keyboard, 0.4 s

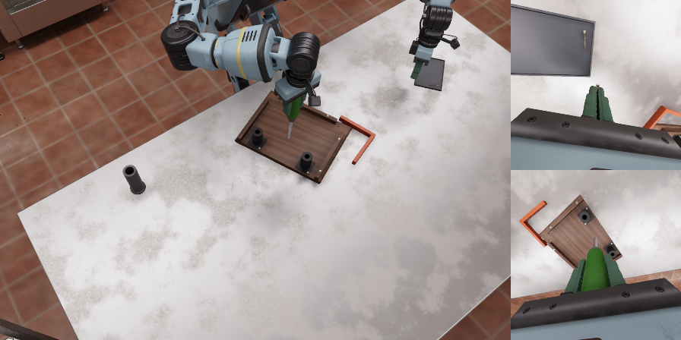R 109 939 713, -3 100 4, -81 0 -58, 33. L 559 1147 1011, -6 97 -25, -38 -25 -89, 2. Base. Camera 1961, 1 88 48, 100 -1 0

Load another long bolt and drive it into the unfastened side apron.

R> d2 w2 x33 L> a59 r6 s20 k22 e22 j2 x2
